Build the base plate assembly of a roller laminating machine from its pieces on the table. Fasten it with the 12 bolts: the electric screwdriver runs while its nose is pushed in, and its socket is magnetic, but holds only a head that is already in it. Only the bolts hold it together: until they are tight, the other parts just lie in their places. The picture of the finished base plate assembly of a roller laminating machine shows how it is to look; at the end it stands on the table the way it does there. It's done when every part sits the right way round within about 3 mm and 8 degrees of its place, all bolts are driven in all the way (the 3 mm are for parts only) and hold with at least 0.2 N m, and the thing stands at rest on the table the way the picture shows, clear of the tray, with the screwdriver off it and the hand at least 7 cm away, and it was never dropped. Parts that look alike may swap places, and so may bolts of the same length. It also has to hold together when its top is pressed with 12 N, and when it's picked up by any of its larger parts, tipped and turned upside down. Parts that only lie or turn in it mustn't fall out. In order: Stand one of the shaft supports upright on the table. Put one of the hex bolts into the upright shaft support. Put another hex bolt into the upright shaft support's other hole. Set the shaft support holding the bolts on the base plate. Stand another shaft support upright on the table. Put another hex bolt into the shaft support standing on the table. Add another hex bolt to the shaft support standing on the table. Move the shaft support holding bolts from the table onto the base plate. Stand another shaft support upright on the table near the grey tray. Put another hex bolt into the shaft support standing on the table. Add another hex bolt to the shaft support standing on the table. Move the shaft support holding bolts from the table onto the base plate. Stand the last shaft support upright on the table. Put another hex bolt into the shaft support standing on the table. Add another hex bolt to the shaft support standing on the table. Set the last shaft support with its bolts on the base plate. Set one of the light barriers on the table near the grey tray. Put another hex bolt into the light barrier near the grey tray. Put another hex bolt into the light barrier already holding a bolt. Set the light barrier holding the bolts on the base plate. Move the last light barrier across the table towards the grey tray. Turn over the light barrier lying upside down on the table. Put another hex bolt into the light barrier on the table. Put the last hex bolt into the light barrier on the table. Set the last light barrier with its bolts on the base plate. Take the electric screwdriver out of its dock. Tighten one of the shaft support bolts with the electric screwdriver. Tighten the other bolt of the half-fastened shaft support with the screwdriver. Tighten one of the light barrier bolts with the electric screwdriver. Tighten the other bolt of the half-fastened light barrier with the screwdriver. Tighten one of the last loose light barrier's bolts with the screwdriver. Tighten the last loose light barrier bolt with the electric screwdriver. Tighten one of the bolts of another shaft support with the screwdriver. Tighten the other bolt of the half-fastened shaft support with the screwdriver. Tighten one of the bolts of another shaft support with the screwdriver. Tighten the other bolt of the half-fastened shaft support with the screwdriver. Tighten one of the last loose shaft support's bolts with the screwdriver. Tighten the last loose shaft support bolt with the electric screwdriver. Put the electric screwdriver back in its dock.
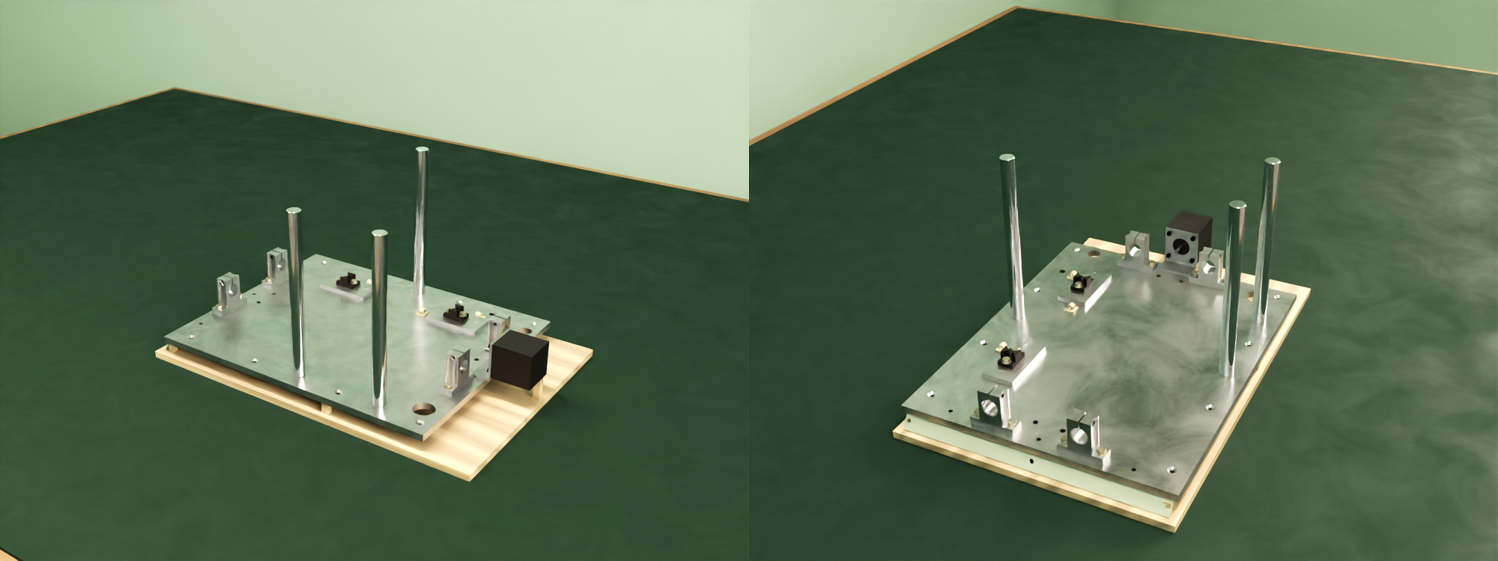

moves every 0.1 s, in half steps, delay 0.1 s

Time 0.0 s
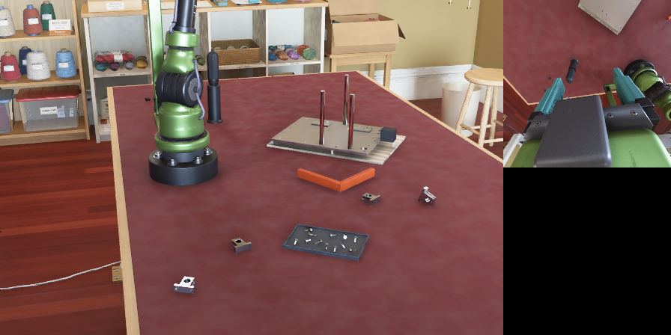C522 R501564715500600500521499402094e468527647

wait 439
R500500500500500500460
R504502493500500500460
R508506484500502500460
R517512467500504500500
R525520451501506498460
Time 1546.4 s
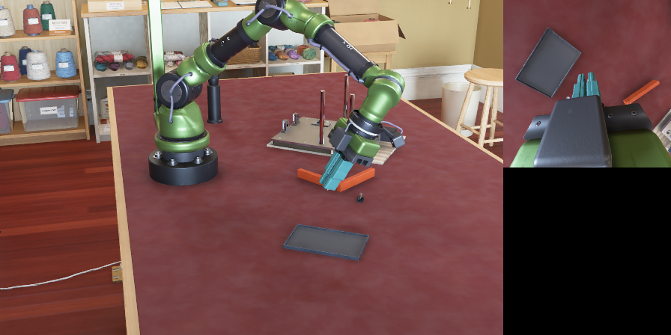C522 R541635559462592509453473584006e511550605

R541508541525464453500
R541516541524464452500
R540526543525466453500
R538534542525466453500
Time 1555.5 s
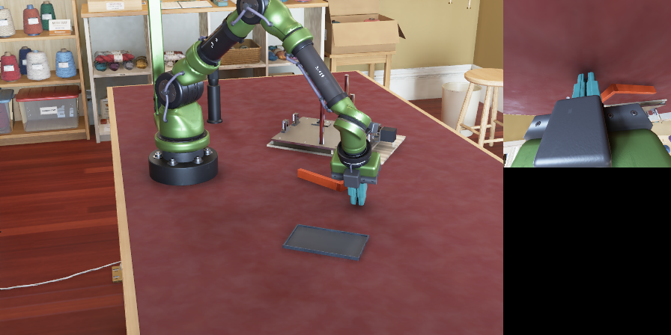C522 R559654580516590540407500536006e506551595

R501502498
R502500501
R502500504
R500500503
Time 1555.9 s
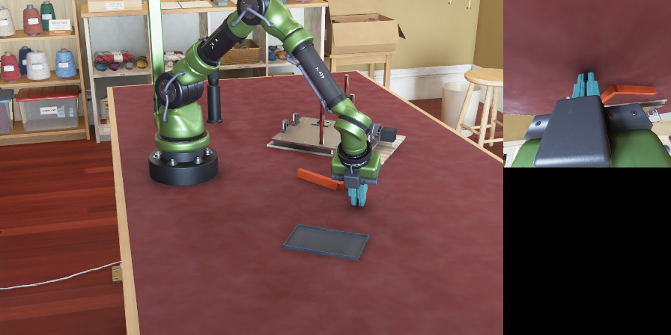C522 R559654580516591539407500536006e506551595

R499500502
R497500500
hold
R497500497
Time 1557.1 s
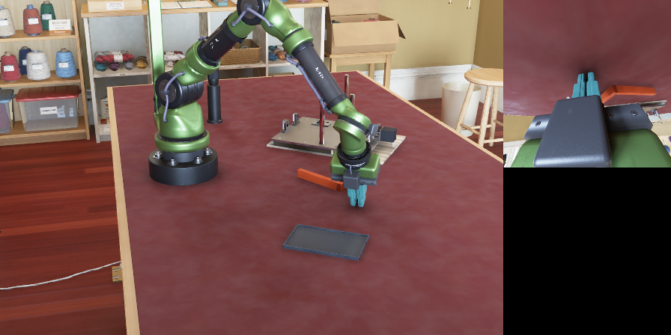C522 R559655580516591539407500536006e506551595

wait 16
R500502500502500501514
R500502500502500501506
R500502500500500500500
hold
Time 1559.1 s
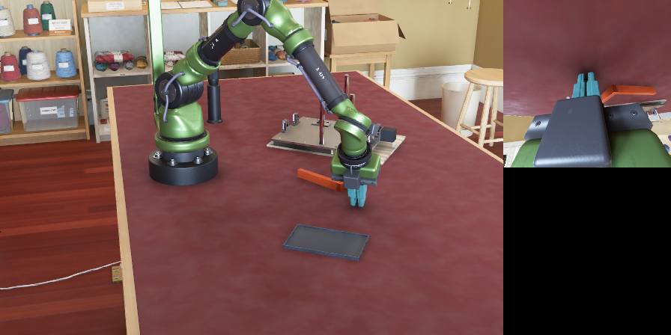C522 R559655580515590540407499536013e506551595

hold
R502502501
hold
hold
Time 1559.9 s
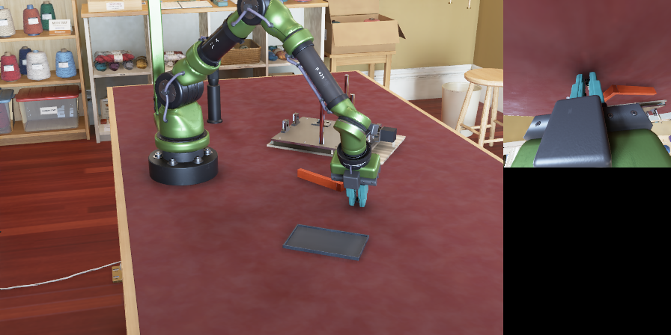C522 R559655580515591539407500536012e506551595

hold
hold
hold
hold
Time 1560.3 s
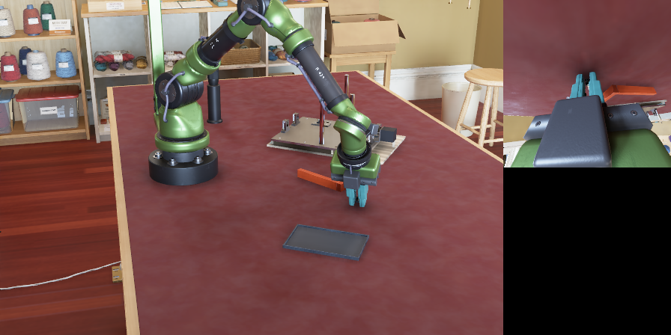C522 R559655580515591539407500536012e506551595

hold
hold
hold
hold
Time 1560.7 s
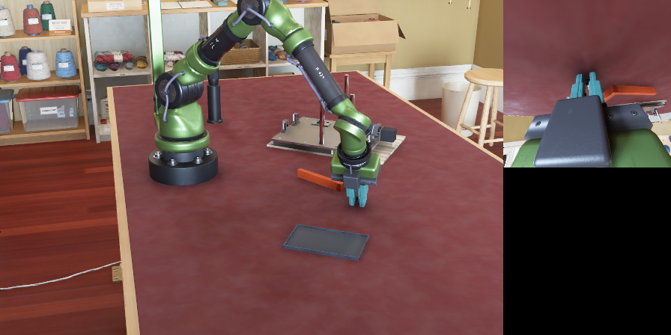C522 R559655580515591539407500536012e506551595

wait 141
R500498500
R500496500
R501486498
R498478496500500500514
R498464493500504503500
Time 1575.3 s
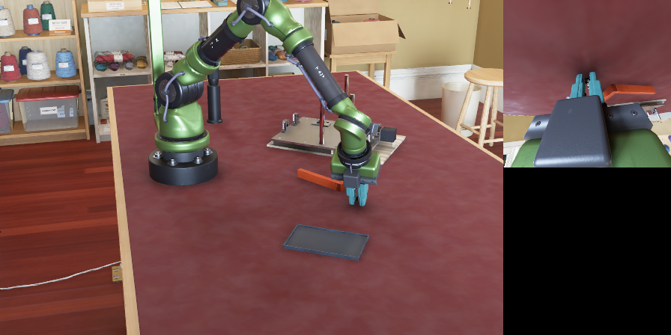C522 R559653580515591540407500536012e505550596

R498450493501512506500
R501440496502522510500
R500438497503534515500
R500438500504546521500
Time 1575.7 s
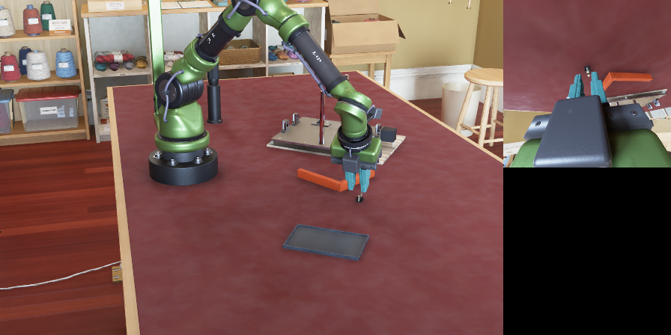C522 R558640578515591538414493550026e502545600

R501442506505554525500
R501450506505558525500
R502458504504560527500e489486517
R503466505504560527500
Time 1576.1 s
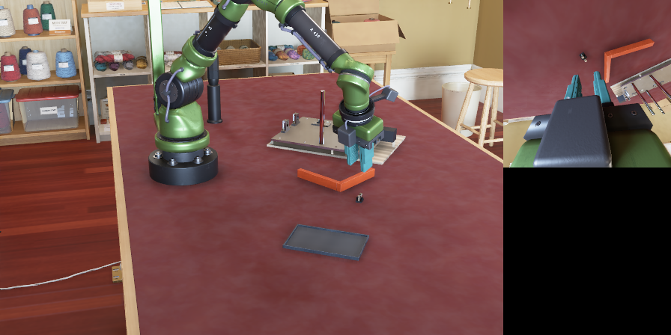C522 R559630579514593535440479577026e499541605

R503472505505560525500
R502476507504560524500
R502480504504562524500
R502484504502562523500
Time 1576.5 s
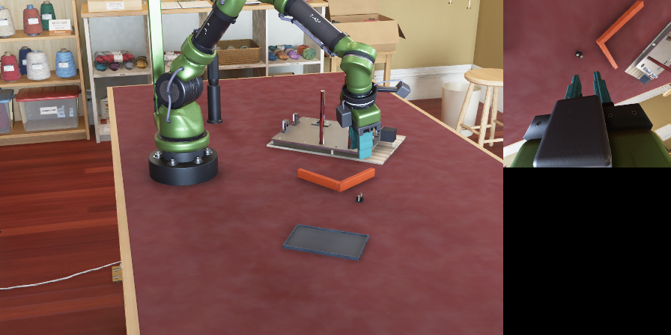C522 R559624580511594532483470594026e499539609

R502488504502562523500
R502492504502562523500
R502496504504562521500
R503502505502562520500
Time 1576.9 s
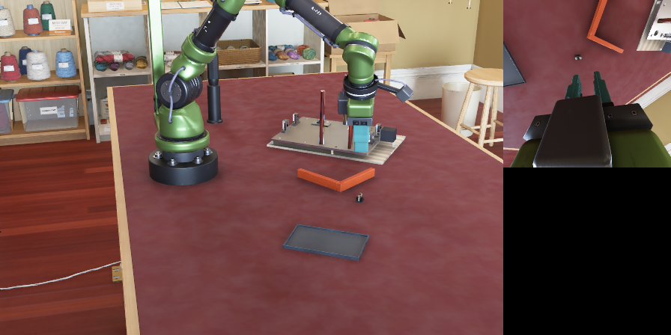C522 R559622581510595528537470588026e499538612

R503506505502562520500
R505510504502564520500
R505512504500564518500
R505516504500564518500
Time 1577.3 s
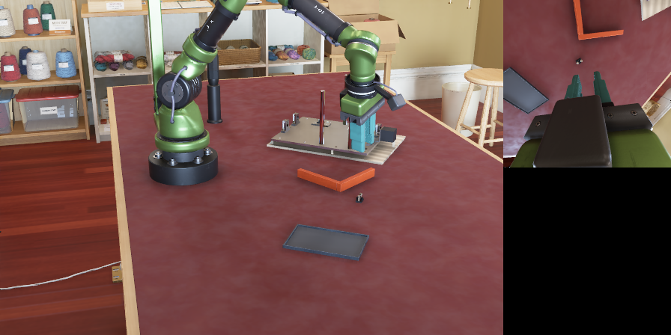C522 R560624582509596525572476565026e501539615

R502522504502562517500
R502528504500562516500
R501534506500564516500
R502542504500564516500
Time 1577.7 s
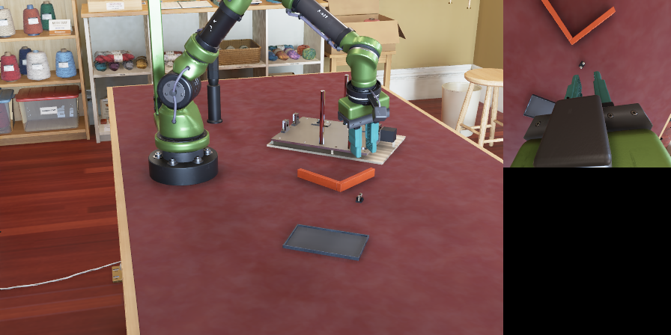C522 R561629583508597521596487525026e504540618

R499550504500564516500e519514508
R499554504499558514500
R500552503498552512500
R500544503499538507500
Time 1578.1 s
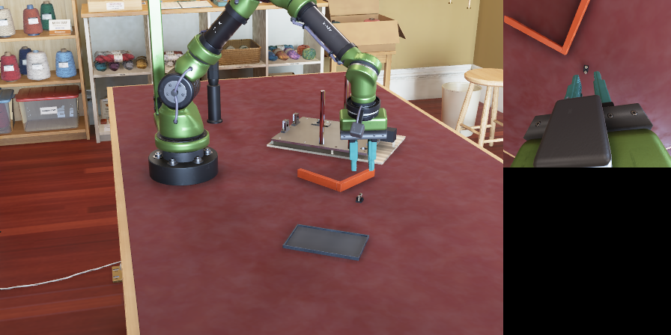C522 R561641584506598517597498476026e509544620

R499534502499526504500
R500520503499514502500
hold
hold
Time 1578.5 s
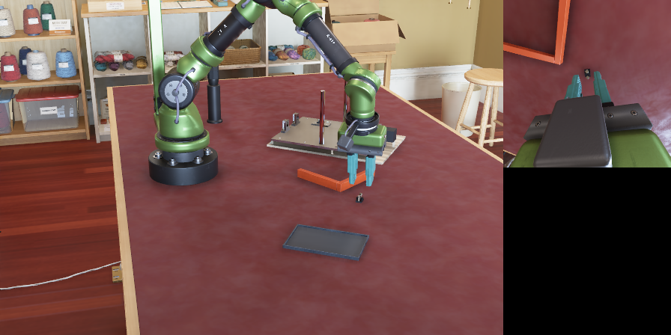C522 R561645584506599516593500464026e511546621

hold
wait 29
R500506500500502500500
R500514503500506500500
R501524506500510500500
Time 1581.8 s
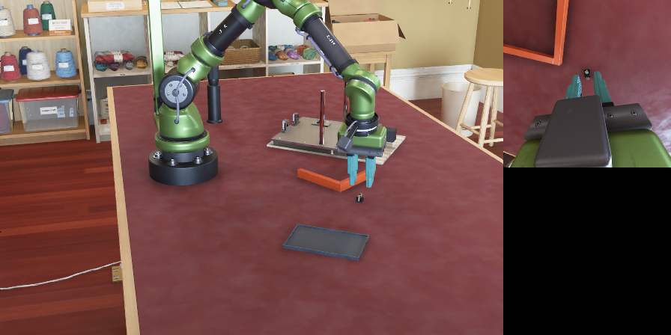C522 R561647585507599516593500462026e512546621

R502530504500512500500
R502532504502510501500
R502528504500508500500
R502520501
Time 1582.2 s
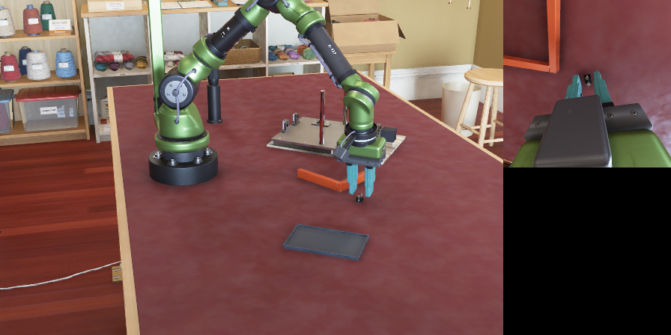C522 R561653586507599516590500455026e515549621

R502514501
R502508501
hold
R500500500
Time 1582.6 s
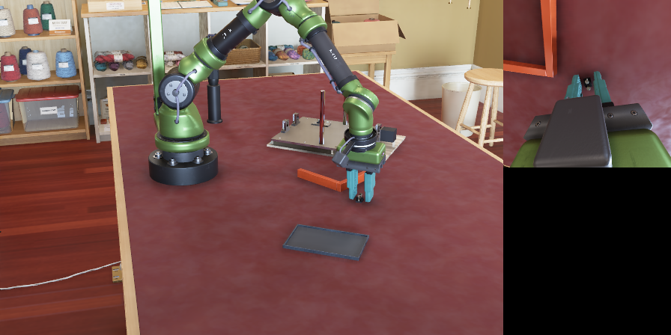C522 R561655586508599515589500455026e515550621

R500500500500500500481
hold
hold
hold
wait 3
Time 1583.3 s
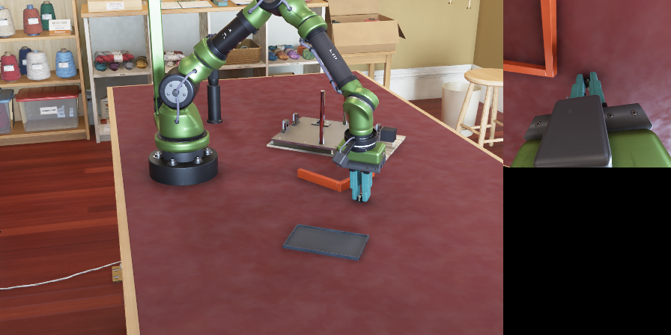C522 R561655586508599515589500455013e515550621

hold
hold
hold
hold
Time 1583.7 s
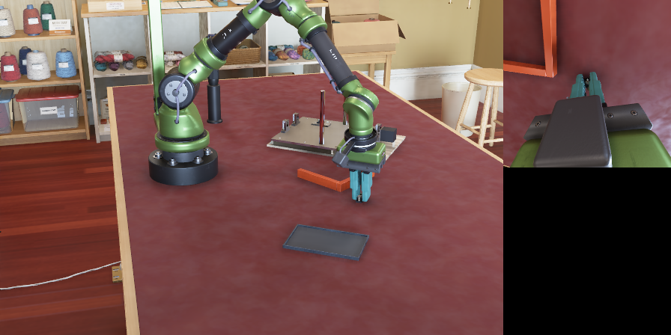C522 R561655586508599515589500455012e515550621

hold
hold
hold
hold
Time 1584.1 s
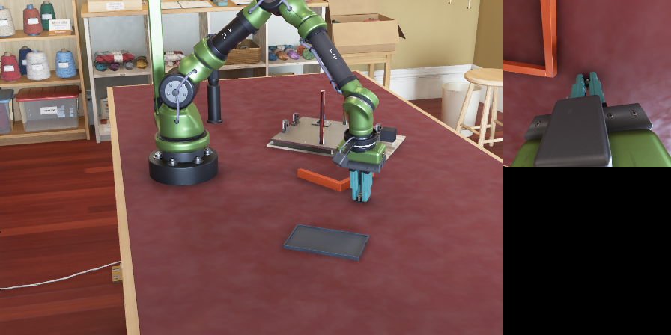C522 R561655586508599515589500455012e515550621

hold
hold
hold
hold
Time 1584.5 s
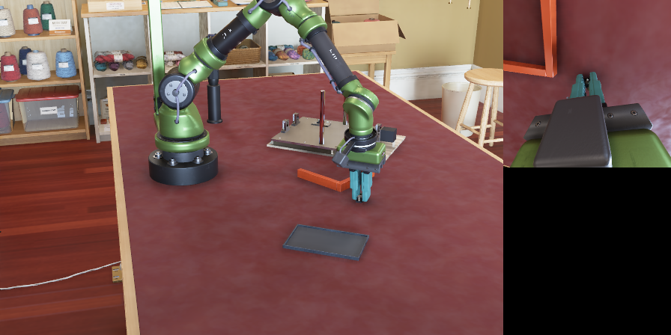C522 R561655586508599515589500455012e515550621

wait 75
R500496500
R500488500
R500480500
R500472503
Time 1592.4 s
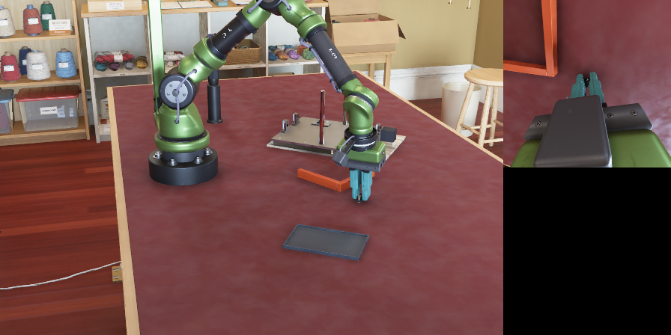C522 R561653586508599515589500455012e514549621

R504464508502496501500
R510458513502492501500
R517454527502482501500
R523454542503474503500
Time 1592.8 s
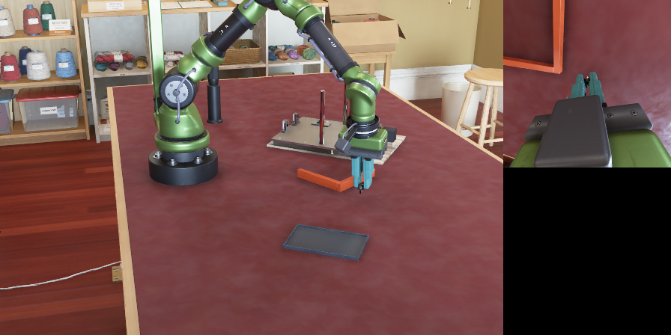C522 R563645588507598516591501459012e512546624

R530456558503464503500
R534460572503458503500
R538464583503454503500
R537472587503452503500
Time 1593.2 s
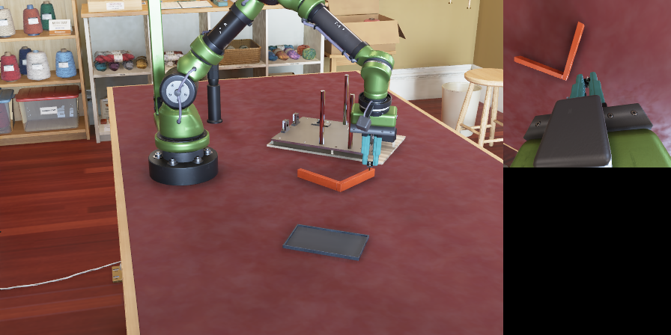C522 R569636601500598519599503485012e511545628

R534478592504452501500
R528484592504454501500
R522486590503456500500e506506521
R519490593501458498500
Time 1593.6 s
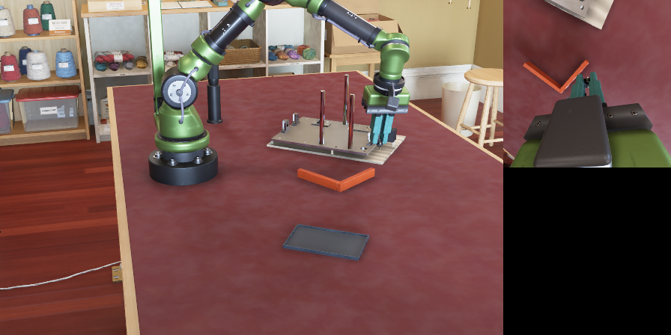C522 R576632620492598520598504520012e513547633

R515490595501460498500
R513494595501460498500
R508496597501460498500
R504498599501462496500
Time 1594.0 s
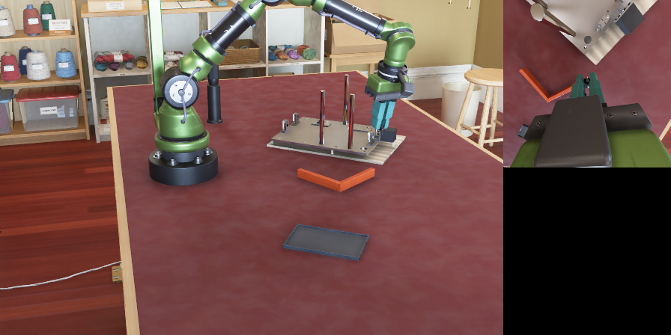C522 R579630641487598517587503549012e514548640

R502502599501464496500
R499506600500466497500
R495510601500466497500
R493514600500468497500e502516535
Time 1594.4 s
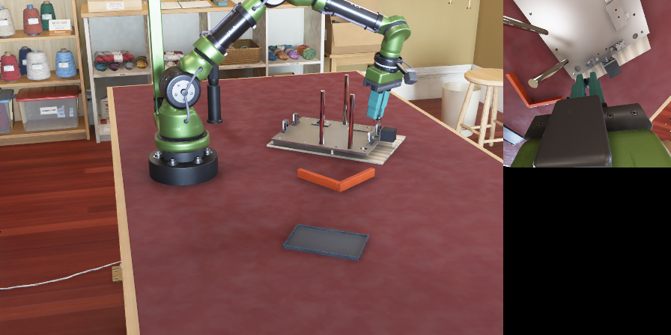C522 R579631662485598513571501570012e514551649

R490520598500470497500
R489524592500472497500
R490528579500474497500
R489532564500480497500
